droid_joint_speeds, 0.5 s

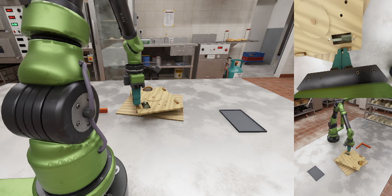R joints 13 20 -2 120 -12 47 -134, 338 -92 60, -1 0 -100, -96 -27 1, 5. Camera -174 -122 314, 90 -2 -43, -3 -100 -1

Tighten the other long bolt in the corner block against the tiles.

[-0.22, 0.03, -0.27, -0.02, 0.18, 0.00, 1.26, 0.93]
